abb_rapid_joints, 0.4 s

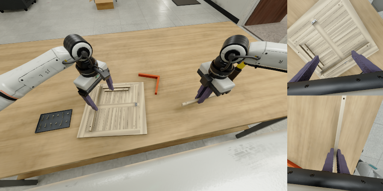R joints 81 72 -93 118 -98 82 -50, 382 -331 82, 0 -1 -100, -99 -11 0, 11. L joints 68 25 -72 89 -110 97 -68, 487 105 79, 0 -1 -100, -79 61 0, 115. Torso joints 343. Base. Head -12 55. Camera 141 -15 541, 56 -12 -82, -21 -98 0
T_ROB_R: MoveAbsJ [81.1,72.1,-92.9,117.7,-97.8,81.8,-49.8], vmax, fine, tool0;
T_ROB_R: g_MoveTo 10.9;
T_ROB_L: MoveAbsJ [68.0,24.9,-71.9,89.3,-110.3,97.1,-67.7], vmax, fine, tool0;
T_ROB_L: g_MoveTo 115.5;
Set_torso [343.3];
Set_base [0.0,0.0,0.0];
Set_head [-12.0,55.0];

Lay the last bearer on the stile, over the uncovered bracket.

T_ROB_R: MoveAbsJ [83.3,56.1,-94.7,117.8,-98.0,82.8,-57.2], vmax, fine, tool0;
T_ROB_R: g_MoveTo 0.0;
T_ROB_L: MoveAbsJ [69.4,36.9,-71.8,88.8,-106.7,95.1,-99.7], vmax, fine, tool0;
Set_torso [341.7];
